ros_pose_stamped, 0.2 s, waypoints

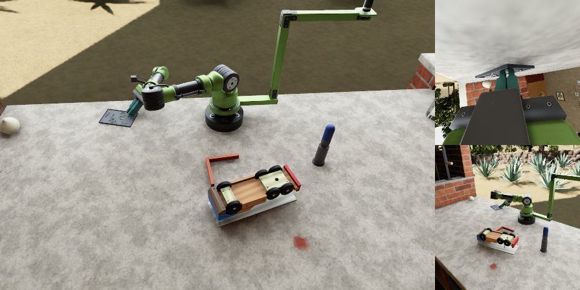R -52 -416 781, 44 -66 -61, 83 56 -1, 6. Camera 1060 -115 1685, -70 6 -71, 7 100 1
pose: {position: {x: -0.0522, y: -0.4161, z: 0.7814}, orientation: {x: 0.421, y: 0.792, z: -0.211, w: 0.389}}
gripper: {position: 0.0062}

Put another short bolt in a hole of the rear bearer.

pose: {position: {x: -0.0511, y: -0.4152, z: 0.7865}, orientation: {x: 0.422, y: 0.793, z: -0.209, w: 0.386}}
gripper: {position: 0.0002}
